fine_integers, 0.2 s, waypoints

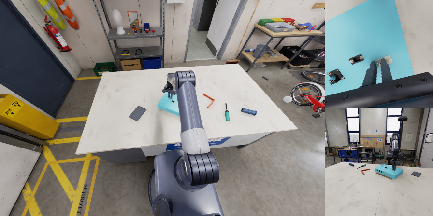R 685 3 80, 0 0 -100, 60 80 0, 13. Base. Head -6 54. Camera 15 146 842, 58 -6 -81, -10 -99 0
68501,252,8040,-9978,-29761,-45,1305,0,0,0,-1031,9414

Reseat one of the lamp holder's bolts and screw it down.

68495,291,8029,-3337,-31196,-26,1305,5,-1,0,-1036,9412
